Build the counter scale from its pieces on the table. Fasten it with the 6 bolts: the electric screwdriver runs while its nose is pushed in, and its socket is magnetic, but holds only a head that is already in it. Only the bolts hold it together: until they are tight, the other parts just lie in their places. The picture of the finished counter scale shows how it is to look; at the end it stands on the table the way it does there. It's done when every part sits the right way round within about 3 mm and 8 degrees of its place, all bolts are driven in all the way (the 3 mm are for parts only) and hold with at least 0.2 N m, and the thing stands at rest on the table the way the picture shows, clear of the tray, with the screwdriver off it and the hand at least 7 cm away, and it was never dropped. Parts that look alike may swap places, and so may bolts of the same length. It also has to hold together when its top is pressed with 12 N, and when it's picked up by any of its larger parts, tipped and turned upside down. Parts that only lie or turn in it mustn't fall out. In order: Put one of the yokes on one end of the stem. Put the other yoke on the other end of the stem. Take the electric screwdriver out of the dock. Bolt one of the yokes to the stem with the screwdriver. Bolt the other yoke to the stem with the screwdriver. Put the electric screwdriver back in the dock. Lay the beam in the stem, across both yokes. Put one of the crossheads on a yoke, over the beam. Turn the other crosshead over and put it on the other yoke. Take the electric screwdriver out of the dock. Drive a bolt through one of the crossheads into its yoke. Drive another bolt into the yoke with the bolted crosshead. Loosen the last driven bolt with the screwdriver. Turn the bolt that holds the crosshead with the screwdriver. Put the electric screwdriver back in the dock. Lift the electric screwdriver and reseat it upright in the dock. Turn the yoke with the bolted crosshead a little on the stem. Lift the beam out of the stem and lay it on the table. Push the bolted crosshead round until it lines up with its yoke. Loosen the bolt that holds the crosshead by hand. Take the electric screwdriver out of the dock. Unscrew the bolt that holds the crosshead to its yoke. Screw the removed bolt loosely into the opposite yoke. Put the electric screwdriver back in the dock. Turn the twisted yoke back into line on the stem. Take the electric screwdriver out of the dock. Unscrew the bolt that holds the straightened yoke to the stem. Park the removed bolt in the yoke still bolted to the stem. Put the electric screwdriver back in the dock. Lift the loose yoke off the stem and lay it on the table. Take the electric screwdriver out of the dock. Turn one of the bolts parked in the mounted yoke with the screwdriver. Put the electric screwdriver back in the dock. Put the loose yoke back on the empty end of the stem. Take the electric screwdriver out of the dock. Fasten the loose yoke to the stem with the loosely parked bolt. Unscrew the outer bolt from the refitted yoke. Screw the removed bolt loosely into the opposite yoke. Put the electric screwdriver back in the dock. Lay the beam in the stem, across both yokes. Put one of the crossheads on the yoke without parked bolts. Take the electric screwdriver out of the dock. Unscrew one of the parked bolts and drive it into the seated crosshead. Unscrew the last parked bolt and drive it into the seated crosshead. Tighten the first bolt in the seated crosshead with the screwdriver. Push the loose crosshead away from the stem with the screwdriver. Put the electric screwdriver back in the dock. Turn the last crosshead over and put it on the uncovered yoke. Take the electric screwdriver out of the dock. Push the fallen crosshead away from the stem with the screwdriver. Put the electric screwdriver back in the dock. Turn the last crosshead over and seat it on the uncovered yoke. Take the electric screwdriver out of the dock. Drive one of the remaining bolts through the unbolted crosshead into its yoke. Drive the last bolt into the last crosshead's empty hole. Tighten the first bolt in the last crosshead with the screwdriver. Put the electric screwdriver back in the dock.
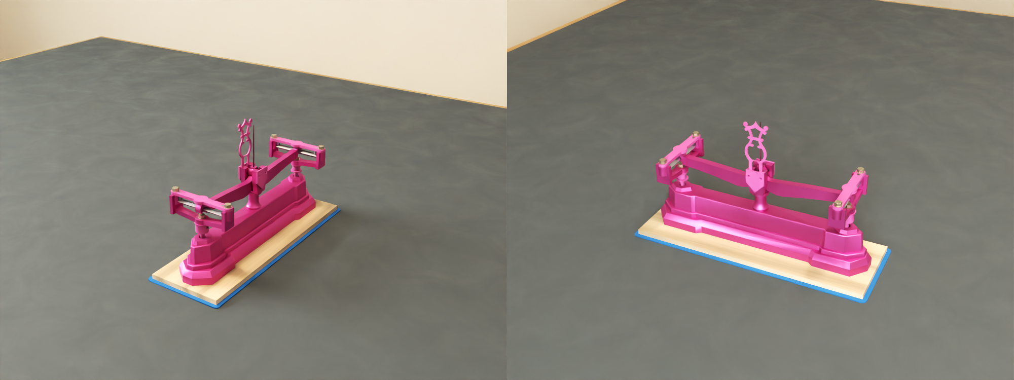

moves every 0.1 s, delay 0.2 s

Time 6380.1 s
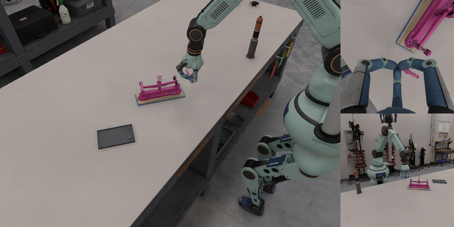C546 R519691481494600504469494595006t500490631i509506632m490505631e581565463

hold
Rm503499498
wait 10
Rt500501499
hold
hold
hold
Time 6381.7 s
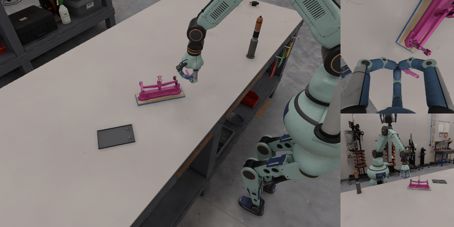C546 R519691481494600504469494595006t500490631i509506632m490505631e581565463

hold
hold
hold
hold
hold
hold
hold
hold
hold
hold
hold
hold
hold
hold
hold
hold
hold
hold
hold
Ri497499498
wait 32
Rm502499499
hold
hold
hold
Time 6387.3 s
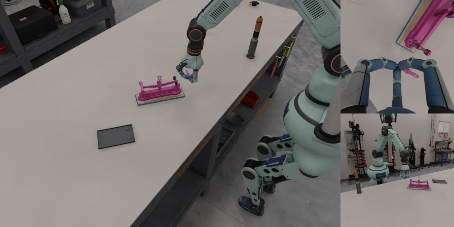C546 R519691481494600504469494595006t500490631i509506632m490505631e581565463

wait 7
Rm503499498
hold
hold
hold
hold
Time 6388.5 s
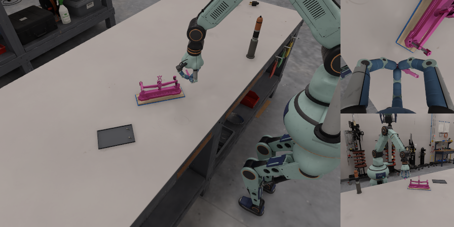C546 R519691481494600504469494595006t500490631i509506632m490505631e581565463

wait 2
R499500500
R497499499500499500500
R495500498
R493500498
R492500498
R492500497500499499500
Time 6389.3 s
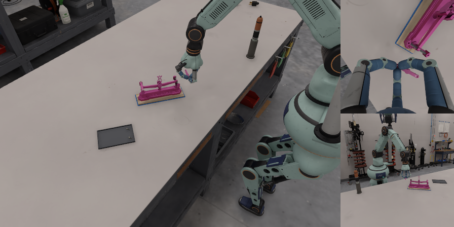C546 R518691480494600504468494595006t500490631i509506632m490505631e580566463

R491500497
R490501497
R489501497499499500500
R490501497
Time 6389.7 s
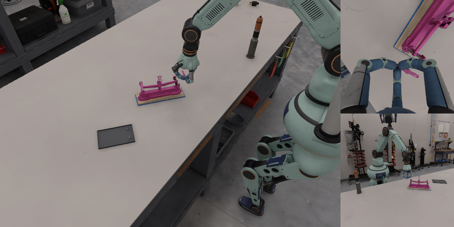C546 R514691479495600504468494594006t500490631i509506632m490505631e578568462

R490501498
R491500498
R492500498500499500500
R492501498
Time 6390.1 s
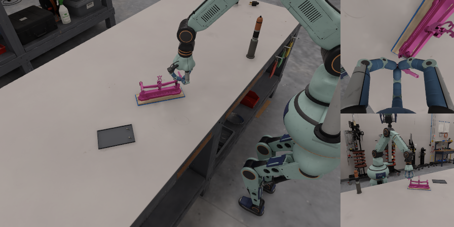C546 R509691478495600503467495594006t500490631i509506632m490505631e575570462

R494502498
R496502499
R498502500
R499502500
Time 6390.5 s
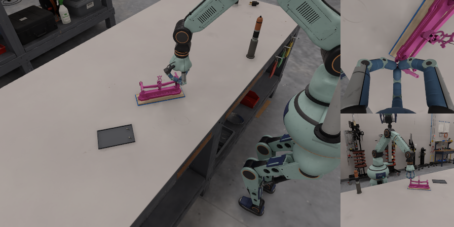C546 R506692477495600503466495594006t500490631i509506632m490505631e574572462

R499502500
hold
R500501500500500499500
hold
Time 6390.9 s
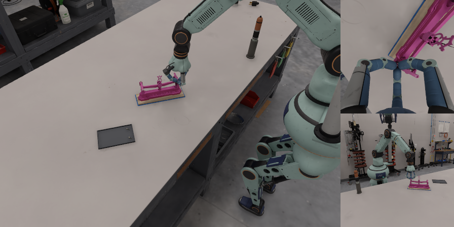C546 R506692477495600503466495594006t500490631i509506632m490505631e573573462

hold
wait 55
Rm504499498
hold
hold
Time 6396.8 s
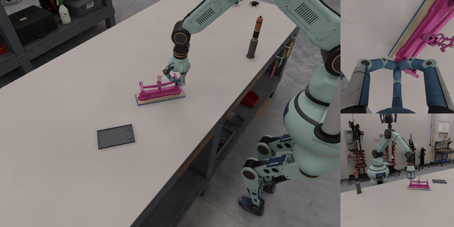C546 R506693477496600503466495594006t500490631i509506632m490506631e573573462

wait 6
R501500500
R501501500
hold
R500502500i497500499
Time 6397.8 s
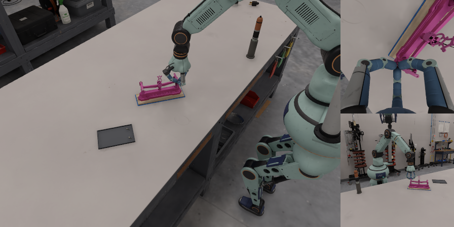C546 R506693477496600503466495594006t500490631i509506632m490506631e573573462

R500502500
R501502500
R501502500
hold
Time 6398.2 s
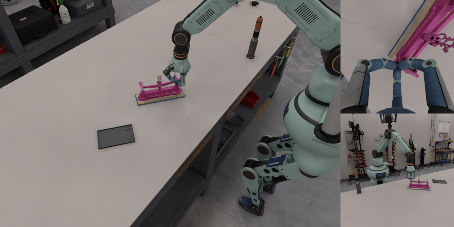C546 R506694477496600503466495594006t500490631i509506632m490506632e573574462

hold
Ri497499498
hold
hold
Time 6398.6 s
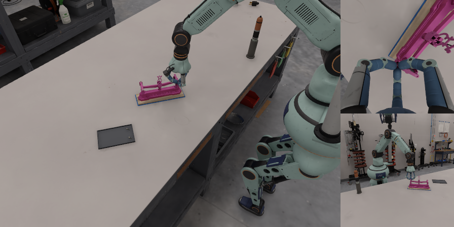C546 R506694477496600503466495594006t500490631i509506632m490506632e573574462

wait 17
Ri496500498
hold
Rm504499497
hold
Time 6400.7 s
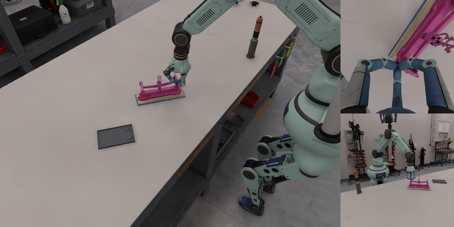C546 R506694477496600503466495594006t500490631i509506632m490506632e573574462

hold
hold
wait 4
Rt500500501
hold
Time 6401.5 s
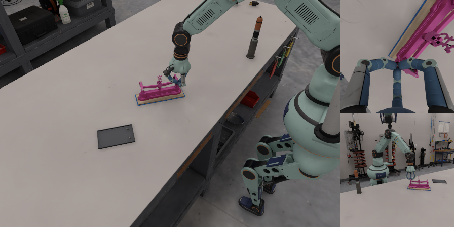C546 R506694477496600503466495594006t500490631i509506632m490506631e573574462

hold
hold
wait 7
Rt500500499
hold
